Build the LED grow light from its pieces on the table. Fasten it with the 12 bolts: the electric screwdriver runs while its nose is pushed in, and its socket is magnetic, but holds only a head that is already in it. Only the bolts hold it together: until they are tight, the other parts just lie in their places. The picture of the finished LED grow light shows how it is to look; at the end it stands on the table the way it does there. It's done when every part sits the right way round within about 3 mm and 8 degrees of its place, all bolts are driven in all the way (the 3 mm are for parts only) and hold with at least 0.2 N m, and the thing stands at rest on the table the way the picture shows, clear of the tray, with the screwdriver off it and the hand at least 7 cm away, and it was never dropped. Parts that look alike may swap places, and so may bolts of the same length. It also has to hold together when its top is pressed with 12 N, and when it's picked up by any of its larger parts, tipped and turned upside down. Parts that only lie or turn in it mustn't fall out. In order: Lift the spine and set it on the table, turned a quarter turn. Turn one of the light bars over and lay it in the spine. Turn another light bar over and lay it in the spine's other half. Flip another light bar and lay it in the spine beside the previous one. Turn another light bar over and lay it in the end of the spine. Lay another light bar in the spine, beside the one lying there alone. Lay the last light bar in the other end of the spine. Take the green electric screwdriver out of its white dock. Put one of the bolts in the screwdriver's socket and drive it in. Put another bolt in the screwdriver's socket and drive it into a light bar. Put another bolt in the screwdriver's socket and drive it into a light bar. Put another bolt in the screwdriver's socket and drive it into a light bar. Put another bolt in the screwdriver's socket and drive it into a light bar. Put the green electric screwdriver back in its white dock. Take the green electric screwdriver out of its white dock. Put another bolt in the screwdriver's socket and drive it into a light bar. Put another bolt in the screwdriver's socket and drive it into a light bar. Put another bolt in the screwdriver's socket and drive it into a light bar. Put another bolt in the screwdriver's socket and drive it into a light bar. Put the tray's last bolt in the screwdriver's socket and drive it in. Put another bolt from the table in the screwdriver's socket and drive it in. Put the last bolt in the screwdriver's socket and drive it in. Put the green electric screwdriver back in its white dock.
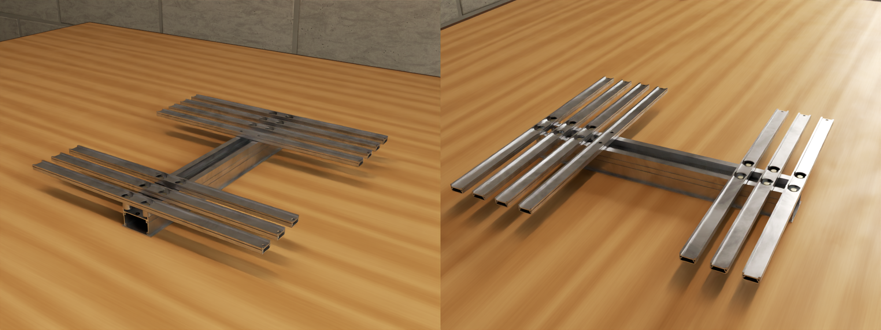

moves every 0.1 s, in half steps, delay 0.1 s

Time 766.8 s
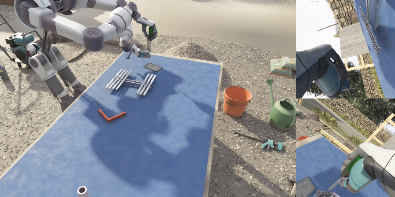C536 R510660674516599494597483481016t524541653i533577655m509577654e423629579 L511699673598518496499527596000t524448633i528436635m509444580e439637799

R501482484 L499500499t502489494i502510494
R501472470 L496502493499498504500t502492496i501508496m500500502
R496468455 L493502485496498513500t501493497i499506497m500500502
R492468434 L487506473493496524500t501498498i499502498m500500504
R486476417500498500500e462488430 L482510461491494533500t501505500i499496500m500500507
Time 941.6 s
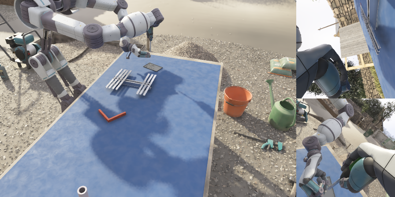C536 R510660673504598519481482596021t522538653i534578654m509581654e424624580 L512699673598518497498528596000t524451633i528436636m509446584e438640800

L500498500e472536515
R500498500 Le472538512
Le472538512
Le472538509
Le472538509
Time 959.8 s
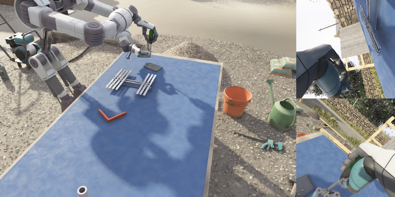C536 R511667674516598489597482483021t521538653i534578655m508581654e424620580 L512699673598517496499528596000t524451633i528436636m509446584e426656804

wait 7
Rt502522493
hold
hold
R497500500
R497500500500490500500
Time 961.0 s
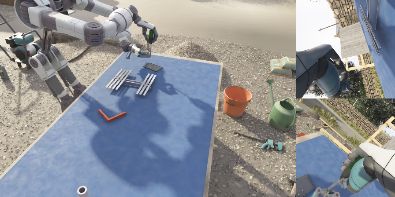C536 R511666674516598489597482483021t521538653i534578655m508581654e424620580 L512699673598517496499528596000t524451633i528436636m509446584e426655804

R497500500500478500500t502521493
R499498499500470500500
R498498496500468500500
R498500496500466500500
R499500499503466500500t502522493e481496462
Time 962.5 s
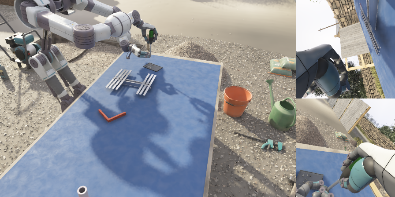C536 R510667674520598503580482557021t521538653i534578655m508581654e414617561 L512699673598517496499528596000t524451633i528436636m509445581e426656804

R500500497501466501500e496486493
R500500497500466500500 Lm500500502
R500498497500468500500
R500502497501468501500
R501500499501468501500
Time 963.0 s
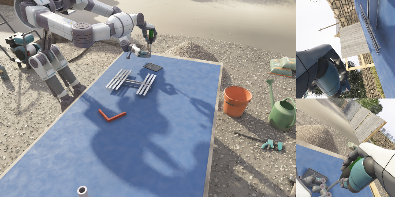C536 R510667673518598509558482579021t521538653i534578655m508581654e413616560 L512699673598517496499528596000t524451633i528436636m509445584e426655804

R501498499501468501500 Lm500500499
R501498499500468500500 Lt501494496i501504498m500500498
R501498499500468500500 Lt501493496
R500500500500466500500e512520520 Lm500500497
R500500500501466501500
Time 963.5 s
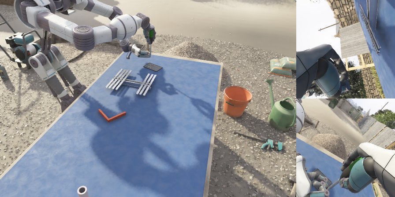C536 R510667673514598514533482592021t521538653i534578655m508581654e415622563 L512699673598517496499528596000t524451633i528436636m509445581e426655804

R500500497499468501500 Lm500499498
R501498499499468501500 Lt501494497i500503499
R501498499500468500500 Lt501495497m500500501
R501500499500468500500 Lm500501503
R501500499499468501500 Lm500501503
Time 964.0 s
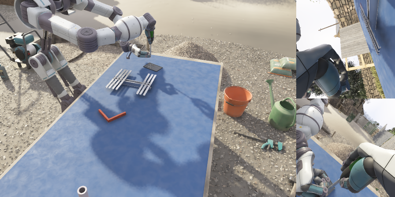C536 R510667673510598518508481598021t521538653i534578655m508581654e418627570 L512699673598517496499528596000t524451633i528436636m509444580e426656804

R501500499499468501500e522496541 Lm500500503
R503500500499468501500
R501498499499468501500 Lm500500501
R500500500499478501500
R500498500
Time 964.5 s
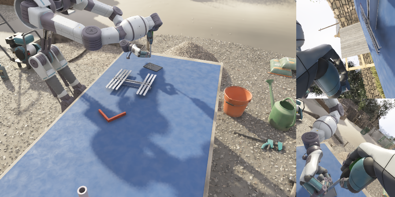C536 R510667673504598520480481596021t521538653i534578655m508581654e423627580 L512699673598517496499528596000t524451633i528436636m509445584e426655804

R500494500
R500492500
R500490500m500490496
R500486500i497489496
R499480501
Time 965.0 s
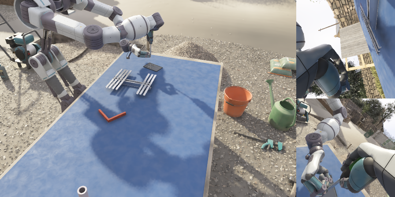C536 R510665673504598519480482596021t521538653i534578655m508581654e423626580 L512699673598517496499528596000t524451633i528436636m509445584e426655804

R500474500
R500472500i498488496m500489496
R500476500t502523492
R499486501
R500494500e501490496
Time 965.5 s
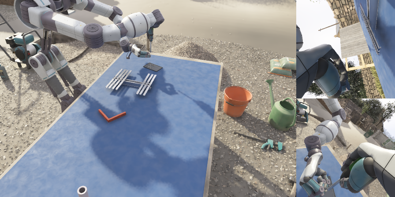C536 R510660673504598519480482596021t521538653i534578654m508581654e424623580 L512699673598517496499528596000t524451633i528436636m509445584e426655804

hold
hold
hold
hold
hold
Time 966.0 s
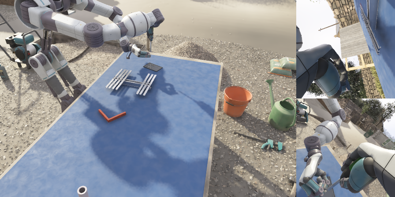C536 R510660673504598519480482596021t521538653i534578654m508581654e424622580 L512699673598517496499528596000t524451633i528436636m509445584e426656804

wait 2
L500500500500500497500
L500500500500500492500
L500502500501500487500
L500502500500500486500
hold
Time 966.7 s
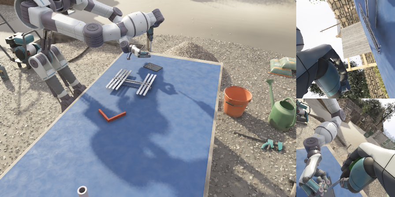C536 R510660673504598519480482596021t521538653i534578654m508581654e424622580 L512699673599510496501528596000t524451633i528436636m509445584e425658804

hold
hold
L500500500501500499500
hold
Rm500489495
hold
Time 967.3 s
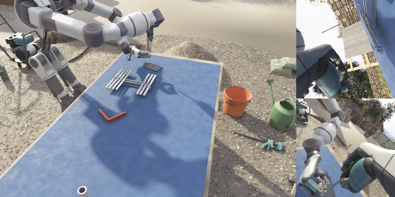C536 R510660673504598519480482596021t521538653i534578654m508581654e424622580 L512699673600508496501528596000t524451633i528436636m509445584e425658803

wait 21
R500504500
R499510499
R499520499500498500500
R499520499
R500518500
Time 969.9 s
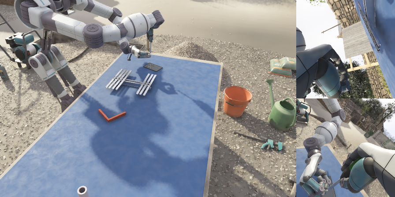C536 R510664673504598519479482596021t521538653i534578654m508581654e424625580 L512699673600508496501528596000t524451633i528436636m509445584e425658803

R500510500
hold
R497502500
hold
hold
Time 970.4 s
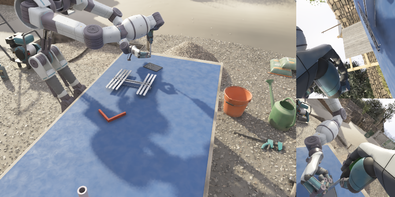C536 R510666673504598519479482596021t521538653i534578654m508581654e424626580 L512699673600508496501528596000t524451633i528436636m509445584e425658803

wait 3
Rt501523492
hold
hold
R500498500t502523492 L500498500
R501498501
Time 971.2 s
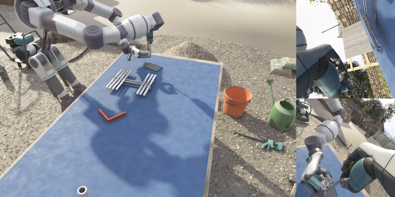C536 R510666673504598519479482596021t521538653i534578654m508581654e424626580 L512699673600508496501528596000t524451633i528436636m509445584e425658803

Rm500488495
R500500500
hold
R500500500
hold
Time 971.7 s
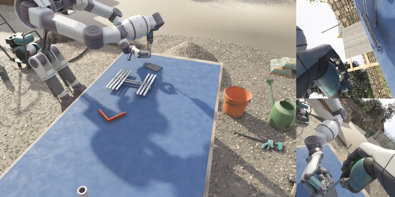C536 R510666673504598519479482596021t521538653i534578654m508581654e424626580 L512699673600508496501528596000t524451633i528436636m509445584e425658803

R499500501
R499500501
hold
hold
R500500500
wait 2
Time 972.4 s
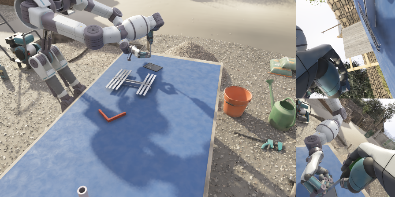C536 R510667673504598519479482596021t521538653i534578654m508581654e424626581 L512699673600508496501528596000t524451633i528436636m509445584e425658803

L500498500
hold
hold
R500498500
hold
hold
Rt503524492
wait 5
R499500501501510499500
R499500501501522499500t502523492
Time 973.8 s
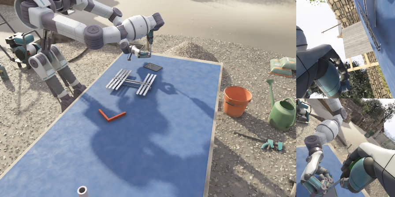C536 R511667673504598519481482596021t521538653i534578654m508581654e423626580 L512699673600508496501528596000t524451633i528436636m509445584e425658803

R497500500500532500500
R496498499500534500500
R497498500500534500500
R499500501501532499500e479492461
R499498501501532499500 Li500502499
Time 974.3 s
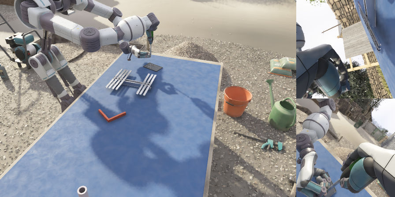C536 R510667673509598517508482598021t521538653i534578654m508581654e419626570 L512699673600508496502528596000t524451633i528436636m509445584e425658803

R497498500501532499500t503524492
R497498500500534500500
R497498500500534500500
R499496501501532499500e488470475
R499498501501532499500t503523492
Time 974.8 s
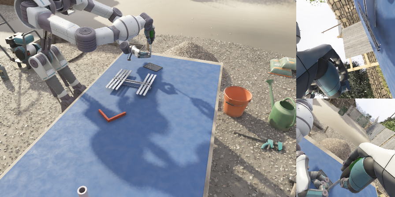C536 R510667674514598514533482593021t521539653i534578654m508581654e415622563 L512699673600508496502528596000t524451633i528436636m509445584e425658803

R499496501500532500500
R499498501500534500500
R499498501500534500500
R499498501500534500500
R499498501500532500500e501478496
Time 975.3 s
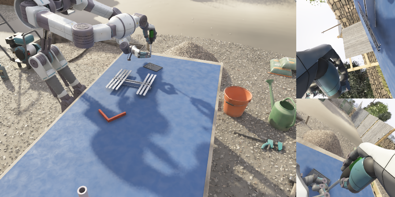C536 R510667674517598510560482578021t521538653i534578654m508581654e414615560 L512699673600508496501528596000t524451633i528436636m509445584e425658803

R497498503500532500500
R499498501499532499500
R499498501499534499500
R499498501500534500500
R500500503500534500500
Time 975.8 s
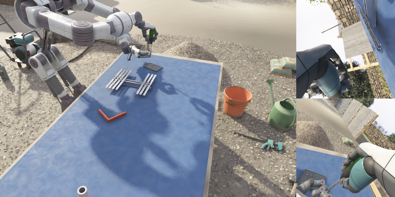C536 R510667674519598505578481560021t521539653i534578654m508581654e415614561 L512699673600508496501528596000t524451633i528436636m509445584e425658803

R500498503499532501500e510502518
R500498503499532501500
R500496503499532499500
R500502503499534499500
R500498503500534500500e518500528
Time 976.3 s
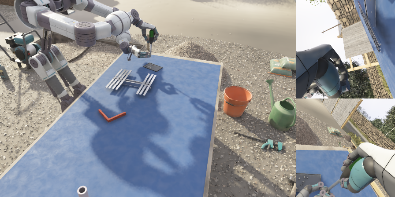C536 R510667674520598500592481535021t521538653i534578654m508581654e417616565 L512699673600508496501528596000t524451633i528436636m509445584e425658803

R500496503499534501500t503524492
R500498503499532501500
R499500504499532501500
R500500503499534499500
R500498503497534500500t503523492e522498538
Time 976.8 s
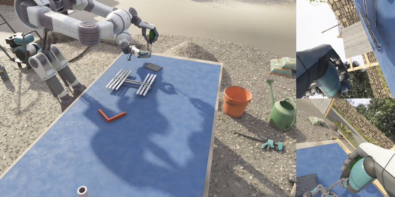C536 R511667674519598494598481505021t521539653i534578654m508581654e421617573 L512699673600508496501528596000t524451633i528436636m509445584e425658803

R500498503499534501500
R500498503499532501500
R501496501500522500500
R500496503499510501500
R500496500
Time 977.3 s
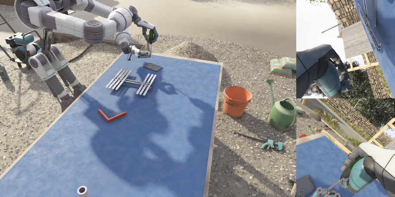C536 R511667675517598490597481484021t521539653i534578654m508581654e425617580 L512699674600508496501528596000t524451633i528436636m509445584e425658803

R499492499
R499490499500500500500
R500484500
R499478501e500484500 Lt501497499i501504498
R500472500 Li500501499m500500501
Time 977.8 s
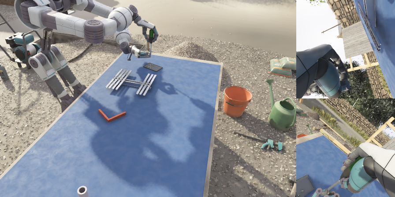C536 R511664674517598489597482484021t521538653i534578654m508581654e425616580 L512699673600508496501528596000t524449632i528436635m509445584e425658803

R500472500
R499480499 Li500502498m500500501
Lt501497499i501503498m500500499
R500492500 Lt501496499i501504498m500500498
Lm500500497
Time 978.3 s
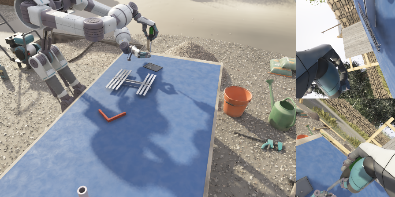C536 R511660674516598489597482484021t521538653i534578654m508581654e425614580 L512699673600508496501528596000t524449633i528436635m509445583e425658803

Lt500497499i500503498m500500497
Lt500498499m500500499
Lm500500501
Lm500500502
hold
hold
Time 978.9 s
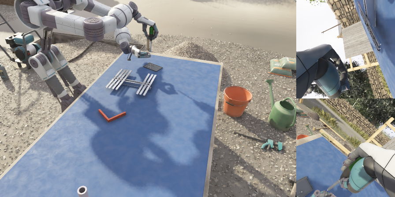C536 R511660674516598489597482484021t521538653i534578654m508581654e425614580 L512699673600508496501528596000t524449633i528436635m509445583e425658803

Lm500500499
hold
hold
hold
hold
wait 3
